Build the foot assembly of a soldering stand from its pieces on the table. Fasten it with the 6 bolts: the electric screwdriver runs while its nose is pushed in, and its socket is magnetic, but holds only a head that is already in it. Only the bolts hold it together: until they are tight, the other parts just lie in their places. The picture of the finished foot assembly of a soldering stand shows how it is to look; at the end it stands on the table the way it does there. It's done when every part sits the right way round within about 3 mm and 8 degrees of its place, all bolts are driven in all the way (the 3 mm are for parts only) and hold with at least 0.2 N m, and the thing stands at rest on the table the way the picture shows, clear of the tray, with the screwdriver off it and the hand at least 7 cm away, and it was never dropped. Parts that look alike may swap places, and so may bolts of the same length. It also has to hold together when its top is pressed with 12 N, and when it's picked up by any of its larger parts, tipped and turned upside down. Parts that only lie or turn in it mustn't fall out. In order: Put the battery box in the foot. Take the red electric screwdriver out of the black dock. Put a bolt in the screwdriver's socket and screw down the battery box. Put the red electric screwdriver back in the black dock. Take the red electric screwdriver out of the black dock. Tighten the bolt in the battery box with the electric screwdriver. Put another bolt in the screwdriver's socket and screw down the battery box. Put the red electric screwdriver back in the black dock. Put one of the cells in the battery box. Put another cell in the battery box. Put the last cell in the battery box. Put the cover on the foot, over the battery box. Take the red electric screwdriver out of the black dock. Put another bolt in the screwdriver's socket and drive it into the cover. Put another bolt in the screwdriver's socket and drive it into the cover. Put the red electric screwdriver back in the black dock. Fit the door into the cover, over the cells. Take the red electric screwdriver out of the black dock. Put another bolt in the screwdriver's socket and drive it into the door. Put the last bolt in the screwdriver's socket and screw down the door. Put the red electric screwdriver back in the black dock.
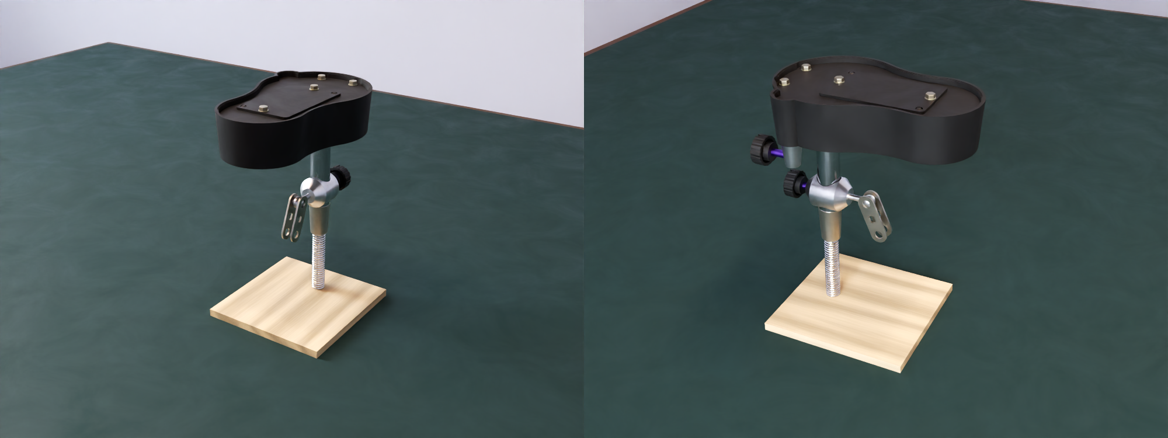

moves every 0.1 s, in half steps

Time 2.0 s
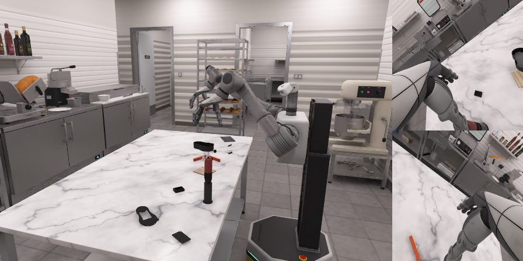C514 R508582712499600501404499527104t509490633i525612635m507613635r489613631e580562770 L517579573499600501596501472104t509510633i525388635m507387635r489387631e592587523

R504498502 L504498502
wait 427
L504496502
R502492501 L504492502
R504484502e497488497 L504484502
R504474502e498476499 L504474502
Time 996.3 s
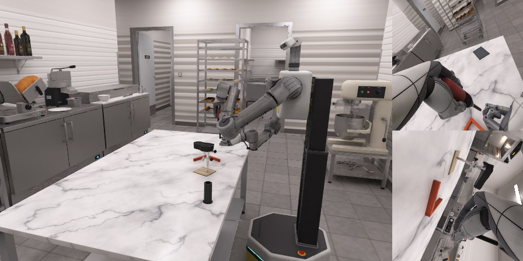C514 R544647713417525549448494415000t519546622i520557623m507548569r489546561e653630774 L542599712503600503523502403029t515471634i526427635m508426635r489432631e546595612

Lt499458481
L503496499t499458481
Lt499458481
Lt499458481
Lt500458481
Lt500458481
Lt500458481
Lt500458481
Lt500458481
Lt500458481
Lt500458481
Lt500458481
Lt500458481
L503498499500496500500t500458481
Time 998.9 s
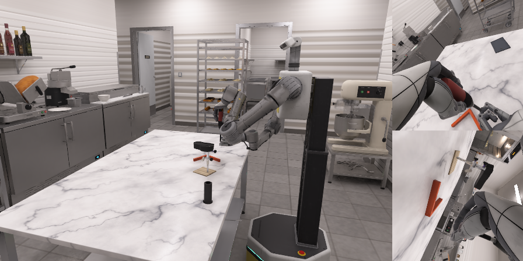C514 R544647713417525549448494415000t519546622i520557623m507548569r489546561e653630774 L544604711500600502553502415029t515471634i526427635m508426635r489432631e551602616

Lt501458481
R503498499 Lt501458481
Lt501458481
Lt501458481
Lt501458481
L500496500t501458481
L500500500t501458481m498516493
L502500501t501458481
L502500501t501458481
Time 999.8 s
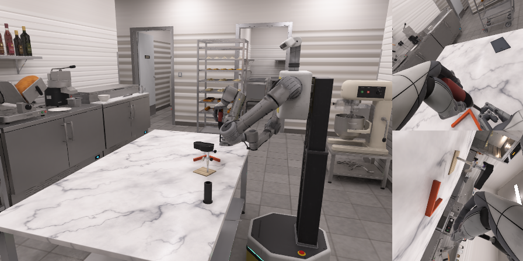C514 R544647713417525549448494415000t519546622i520557623m507548569r489546561e653630774 L544605712500600502553502415028t515471634i525427635m507426635r489432631e551602615

L502500501t501458481
L502500501t501458481
L502500501t501458481
Rt500503499 L503500499t501458481
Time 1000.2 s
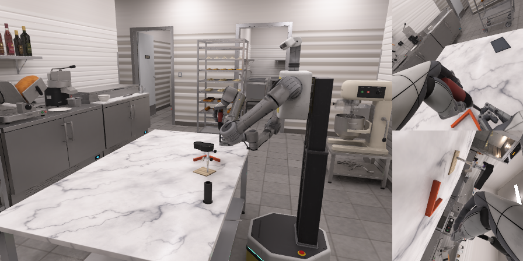C514 R544647713417525549448494415000t519546622i520557623m507548569r489546561e653630774 L543605712500600502553502415028t515471634i525427635m506426634r489432631e551602616

L503502499t501458481
Lt501458481
Lt501458481
L501498498t501458481
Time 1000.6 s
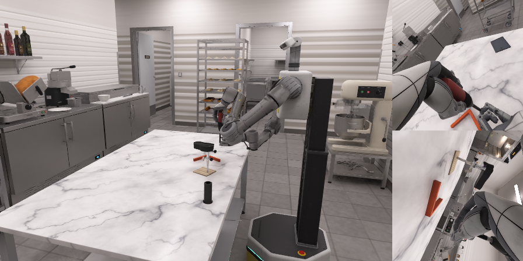C514 R544647713417525549448494415000t519546622i520557623m507548569r489546561e653630774 L543606712500600502553502415028t515471634i525427635m506426634r489432631e551602615

Lt501458481
L503494499t501458481m500516494
L503492499t501458481
L503490499t501458481
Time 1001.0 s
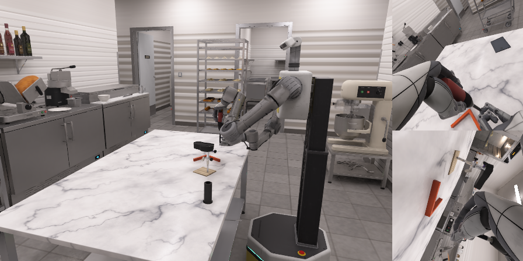C514 R544647713417525549448494415000t519546622i520557623m507548569r489546561e653630774 L543606712500600502553502415028t515471634i525427635m507426635r489432631e551602615

L503488499t501458481
L502484501t501458481i497527489
L502480501t501458481
L502476501t501458481
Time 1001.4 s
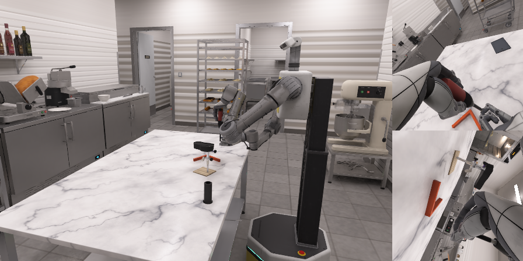C514 R544647713417525549448494415000t519546622i520557623m507548569r489546561e653630774 L543603712500600502553502415028t515471634i527428635m507426635r489432631e550601616

L503474499t501457481i495526490
L503474499t502457481
L503480499t502457481
Lt502457481
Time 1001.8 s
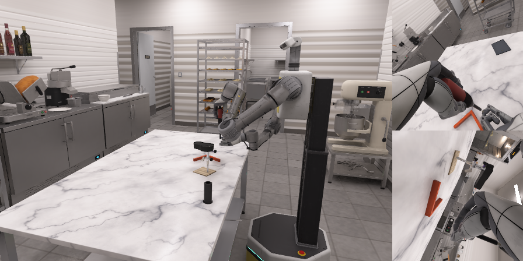C514 R544647713417525549448494415000t519546622i520557623m507548569r489546561e653630774 L543599712500600502553502415028t515471634i526427635m507426635r489432631e548599618

L503494499t502457481
Lt502457481
Lt502457481
Lt502457481
Lt502457481
Lt502457481
Lt502457481
Lt502457481
Lt502457481
Lt502457481
Lt502457481
Lt502457481
Lt502457481
L504500500t502457481
L505504498t502457481
L505510498t502457481
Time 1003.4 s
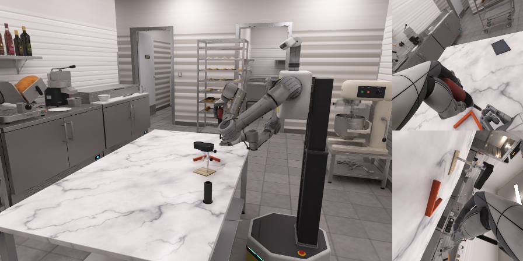C514 R544647713417525549448494415000t519546622i520557623m507548569r489546561e653630774 L544600712500600502553502415028t515471634i526427635m507426635r489432631e549599618

L506514496t502457481
L504516495t502457481i496527489
L504512495502498501500t502457481
L503506497t502457481
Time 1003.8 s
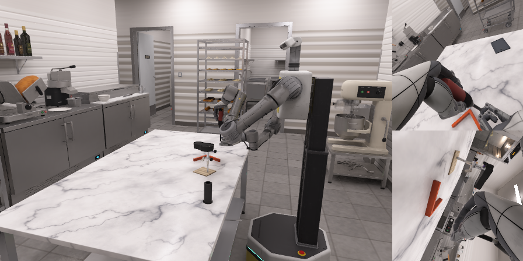C514 R544647713417525549448494415000t519546622i520557623m507548569r489546561e653630774 L544604712500600503554503416028t515471634i525427635m507426635r489432631e551602616

L503500499t502457481
Lt502457481
Lt502457481
Lt502457481
Lt502457481
Lt502457481
Lt502457481
Lt502457481
L503498499t502457481
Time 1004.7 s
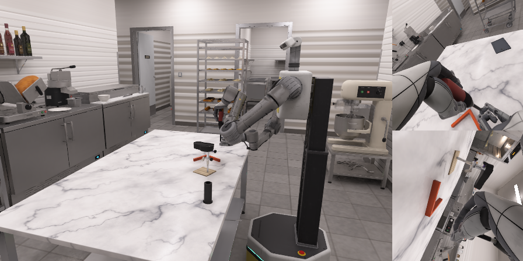C514 R544647713417525549448494415000t519546622i520557623m507548569r489546561e653630774 L544604712499600503554503416028t515471634i525427635m507426635r489432631e551602616

L501498498t502457481
L501500498t502457481
L500500500t502457481
L500500500t502457481
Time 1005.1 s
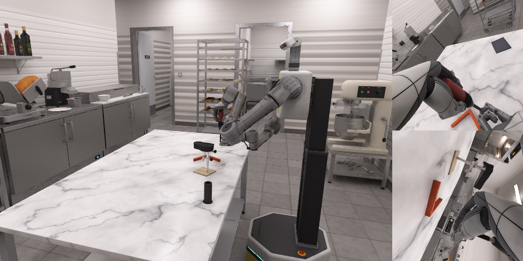C514 R544647713417525549448494415000t519546622i520557623m507548569r489546561e653630774 L544605712499600503554503416028t515471634i525427635m507426635r489432631e551602615

L502500501t502457481
L503500499t502457481
L503500499t502457481
L501502498t502457481
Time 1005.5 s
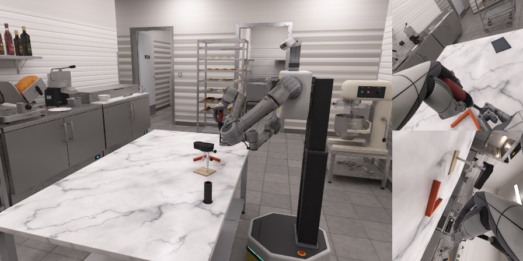C514 R544647713417525549448494415000t519546622i520557623m507548569r489546561e653630774 L544606712499600503554503416028t515471634i525427635m507426635r489432631e552603615

Lt502457481
L501500498t502457481
Lt502457481
Lt502457481
L502494501t502457481
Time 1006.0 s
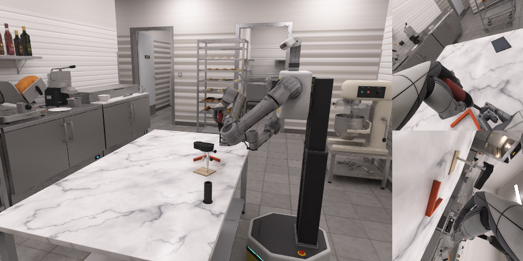C514 R544647713417525549448494415000t519546622i520557623m507548569r489546561e653630774 L543606712499600503554503416028t515471634i525427635m507426635r489432631e552603615

L502492501t502457481
L503490499t502457481
L503488499t502457481
L503484499t503457481
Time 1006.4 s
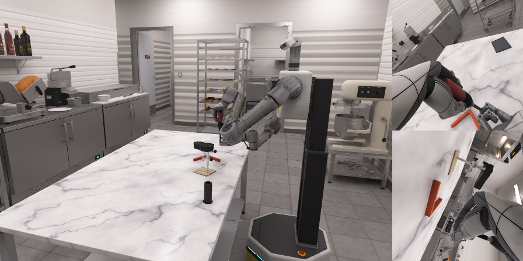C514 R544647713417525549448494415000t519545622i520557623m507548569r489546561e653630774 L543605712499600503554503416028t515471634i525427635m507426635r489432631e551602615

Ri501495497 L503480499t503457481
Rt501504499 L503478499t503457481
Rt500504498i500497499 L502476501t503457481
Rt500504498 L502474501t503457481
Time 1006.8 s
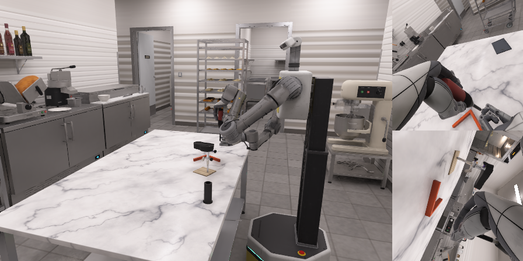C514 R544647713417525549448494415000t519547622i520556622m507548569r489546561e653630774 L543602712499600503554503416028t515471634i525427635m507426635r489432631e550601616

Rt500504498 L503502499t503457481
Lt503457481
Lt503457481
Lt503457481
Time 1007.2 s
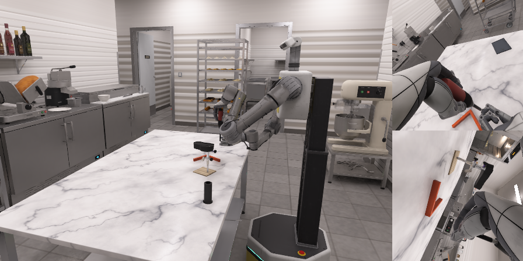C514 R544647713417525549448494415000t519547622i520556622m507548569r489546561e653630774 L543603712499600503554503416028t515471634i525427635m507426635r489432631e550601616

Lt503457481
Lt503457481
Lt503457481
Lt503457481
Lt503457481
Lt503457481
Lt503457481
Lt503457481
Lt503457481
Lt503457481
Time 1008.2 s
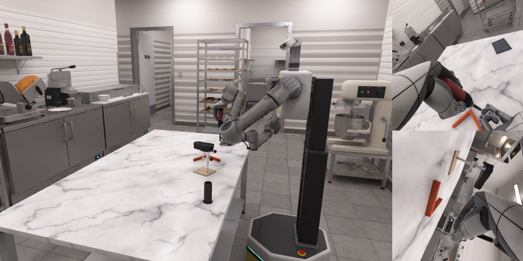C514 R544647713417525549448494415000t519547622i520556622m507548569r489546561e653630774 L543603712499600503554503416028t515471634i525427635m507426635r489432631e550601616

Lt503457481
Lt503457481
Lt503457481
Lt503457481
Lt503457481
Lt503457481
Lt503457481
Lt503457481
Lt503457481
R505498498t500502499i500498500m500500501r500500501 L501490498t503457481
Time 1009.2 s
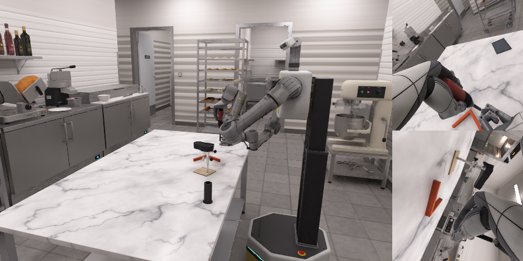C514 R544647713417525549448494415000t519546622i520556622m507548569r489546561e653630774 L543603712499600503554503416028t515471634i525427635m507426635r489432631e550601616

R509496495t499500500i500500501m500501504r500498505 L501484498t503457481
R511490494496502498500t499494500i499505501m500497507r500499506 L493470497500502500500t503457481
R512482499492506494500t500498500i500503501m500499508r500499506 L483456494500504500500t503457481
R503474512482512487500t499496501i499504501r500499506 L466442489500504500500t503457481
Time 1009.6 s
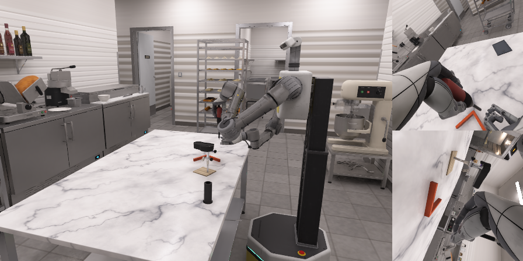C514 R546645713419530551445492417000t518543622i519559623m507546577r489544568e654631773 L541596711500600503552503415028t515471634i525427635m507426635r489432631e548598617

R491468529471518481500t499494500i499506500m499501504 L453434483500506500500t503457481
R482464549464524473500t499494500i499505500 L443428475500508500500t503457481
R478464564458528468500e474494508 L441428465500508500500t503457481
R479468576454528466500 L444432453499508502500t503457481
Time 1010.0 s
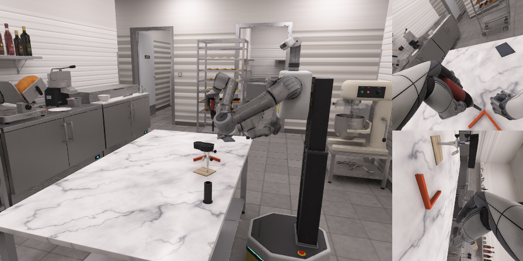C514 R542639724437559550429483431003t517537622i519564624m506547580r489544571e652631773 L528582705500600503548502412028t515471634i525427635m507426635r489432631e541587613

R483472582452530465500 L448438446499508502500t503457481
R488476585452532465500 L451444438502510501500t503457481
R492478586454532466500 L453450433500510500500t503457481
R496484588454530466500 L456454427500508500500t503457481
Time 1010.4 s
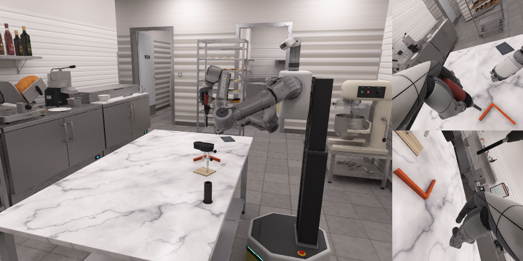C514 R541637742465587535412483455003t517537622i519564624m506547580r489544571e647628778 L518572692500600503541503409028t515471634i525427635m507426635r489432631e539579603

R499488590452530465500 L458458424500508500500t503457481
R504492589455534469500 L464464420500508500500t503457481e509482447
R505494590458538472500 L471470414500508500500t503457481
R507496591466544478500 L477476411499508502500t503457481
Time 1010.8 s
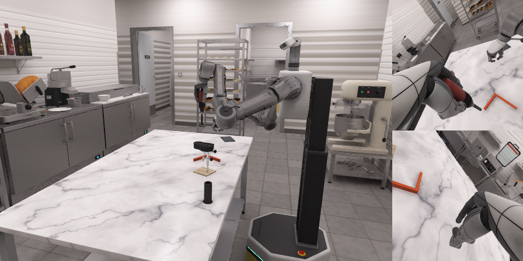C514 R542636760491599509402493483003t517537622i519564624m506547580r489544571e645624784 L510565675500600504536503407028t515471634i525427635m507426635r489432631e541574591

R510496590474550484500 L479480410497508501500t503457481
R516500586484558491500 L489488407498508499500t503457481
R520504583493562497500 L502496409498508499500t503457481
R521508580501566498500 L517506413500510500500t503457481e539512443
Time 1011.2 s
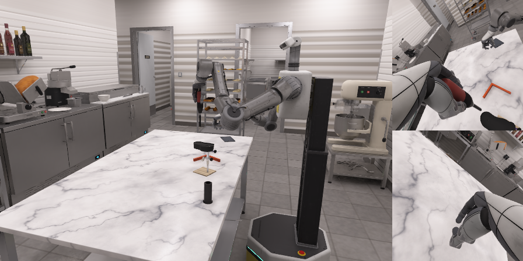C514 R545637777499600499403499525003t517537622i519564624m506547580r489544571e647625782 L508564655500600503530503405028t515471634i525427635m507426635r489432631e547573577

R524510579503566499500 L529514425500508500500t503457481
R525514577504566500500e499514478 L538524445498508499500t503457481
R526516580504566500500 L541532462498506499500t503457481
R528518583504568500500 L536540479498504499500t503457481
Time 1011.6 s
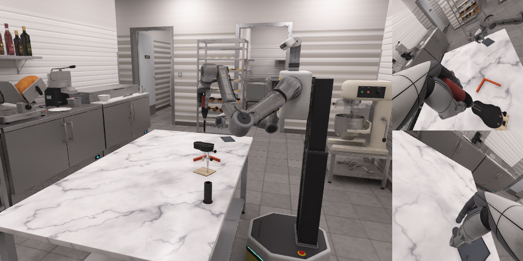C514 R551640794499600500426500567003t517537622i519564624m506547580r489544571e648628777 L515570644499600503525503403028t515471634i525427635m507426635r489432631e556578566

R532520580503566499500 L526544490t503457481
R534526575503566499500 L517546497498502499500t503457481
R538528572504566500500 L508542497t503457481
R541534565505566498500e485506480 L504532500t503457481
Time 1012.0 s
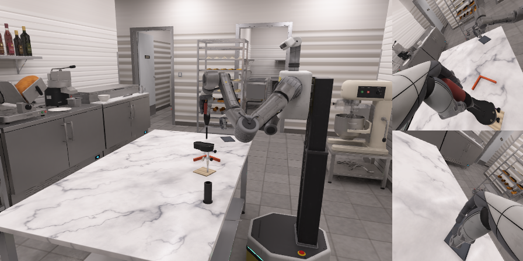C514 R558645809499600500466500594003t517537622i519564624m506547580r489544571e646630772 L518580643500600503524503403028t515471634i525427635m507426635r489432631e562584563

R546540558503566497500 L504520500t503457481
R548546544503566499500 L504508502t503457481
R552550530503564499500 Lt503457481
R549548513503558497500 Lt503457481
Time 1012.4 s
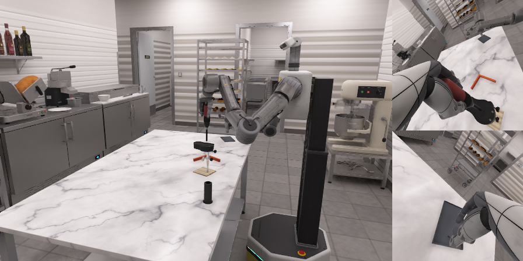C514 R568656817500600500512500599003t517537622i519564624m506547580r489544571e644632766 L518582643500600502524502403028t515471634i525427635m507426635r489432631e564586563

R539542500503548497500e489506471 Lt503457481
R527530493503536497500 Lt503457481
R519520493503522499500 Lt503457481
R509510495503512499500 Lt503457481
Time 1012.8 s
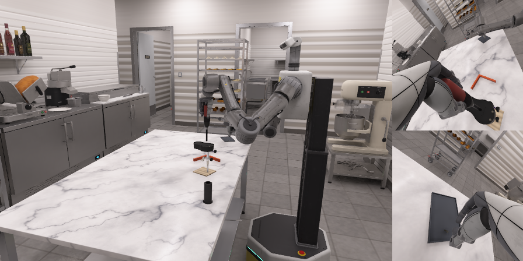C514 R573662816501600501534499594003t517537622i519564624m506547580r489544571e643634761 L518582643500600502524502403028t515471634i525427635m507426635r489432631e564586563

Lt503457481
Lt503457481
Lt503457481
Lt503457481
Lt503457481
Lt503457481
Lt503457481
Lt503457481
Lt503457481
Lt503457481
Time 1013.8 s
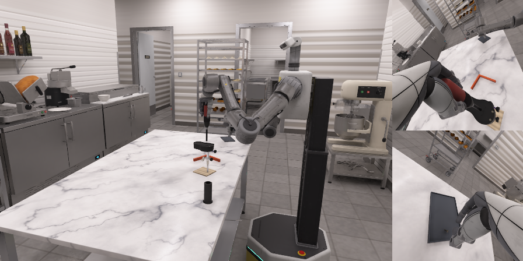C514 R573662816501600502535498594003t517537622i519564624m506547580r489544571e642634760 L518582643500600502524502403028t515471634i525427635m507426635r489432631e564586563

Lt503457481
Lt503457481
Lt503457481
Lt503457481
Lt503457480
Lt503457480
Lt503457481
Lt503457481
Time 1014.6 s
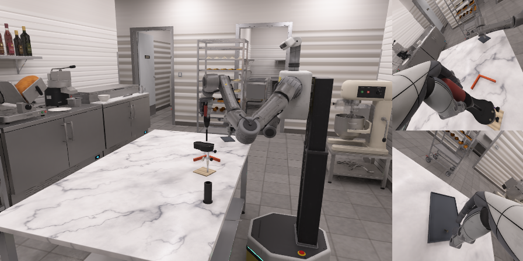C514 R573662816501600502535498594003t517537622i519564624m506547580r489544571e642634760 L518582643500600502524502403028t515471634i525427635m507426635r489432631e564586563

Lt503457481
Lt503457480
Lt503457480
Lt503457480
Lt503457480
Lt503457480
Lt503457480
Lt503457480
Lt503457480
Lt503457480
Lt503457480
Lt503457480
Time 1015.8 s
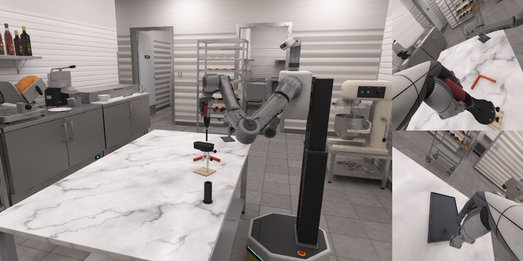C514 R573662816501600502535498594003t517537622i519564624m506547580r489544571e642634760 L518582643500600502524502403028t515471634i525427635m507426635r489432631e564586563

Lt503457480
Lt503457480
Lt503457480
Lt503457480
Lt503457480
Lt503457480
L504496500t503457480
L505502498t503457480
L507506499t503457480
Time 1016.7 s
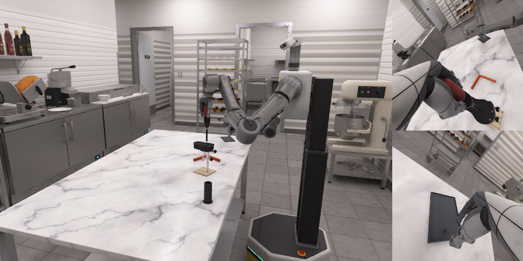C514 R573662816501600502535498594003t517537622i519564624m506547580r489544571e642634760 L518583643500600502524502403028t515471634i525427635m507426635r489432631e564586563

L506506501t503457480
L504506500t503457480
L504504500t503457480
L504502500t503457480m500515494
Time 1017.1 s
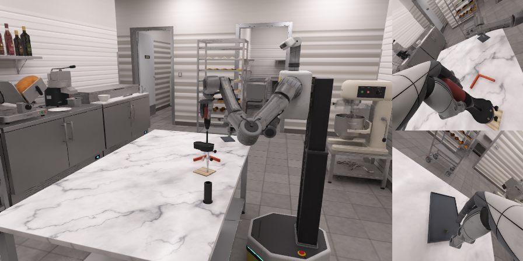C514 R573662816501600502535498593003t517537622i519564624m506547580r489544571e642634760 L518585642500600502524502403028t515471634i525427635m507426635r489432631e565587562

Lt503457480
Lt503457480
Lt503457480
L502496501t503457480
Lt503457480
Lt503457480
